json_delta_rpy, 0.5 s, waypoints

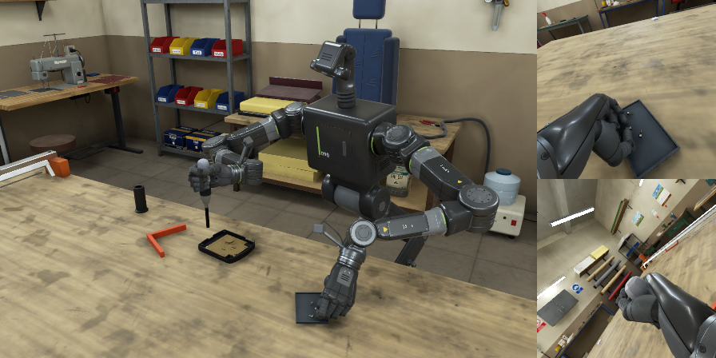R 642 -43 266, 85 53 6, 52 -84 16, 0, tips 35 66 102, 20 37 70, 5 35 70, -9 31 67, -21 29 65. L 556 338 -1, 23 -34 -91, -80 -60 2, 2, tips 18 -34 106, 18 -60 107, 6 -43 74, -10 -40 66, -22 -39 59. Base. Camera 1239 922 734, -62 -69 -39, -74 67 -2

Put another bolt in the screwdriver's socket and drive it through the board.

{"right": {"position": {"x": -0.3, "y": 0.1, "z": 0.9}, "rotation": {"roll": -0.2, "pitch": 0.3, "yaw": 0.0}, "thumb": {"thumb_x": -1.0, "thumb_y": 7.1, "thumb_z": -4.2}, "index": {"index_x": 1.1, "index_y": 8.0, "index_z": -15.0}, "middle": {"middle_x": 0.0, "middle_y": 7.0, "middle_z": -14.0}, "ring": {"ring_x": -1.3, "ring_y": 11.4, "ring_z": -17.6}, "little": {"little_x": -1.1, "little_y": 12.0, "little_z": -19.0}}, "left": {"position": {"x": -0.4, "y": -0.8, "z": -0.9}, "grip": 0.00, "thumb": {"thumb_x": 0.0, "thumb_y": -3.8, "thumb_z": 0.2}, "index": {"index_x": 0.1, "index_y": 4.0, "index_z": 0.7}, "middle": {"middle_x": -0.1, "middle_y": 0.0, "middle_z": 0.1}, "ring": {"ring_x": 0.0, "ring_y": 0.0, "ring_z": 0.1}, "little": {"little_x": 0.1, "little_y": 0.0, "little_z": 0.0}}, "base": {"forward": 0.0, "left": -0.1, "turn_left": 0.0}}
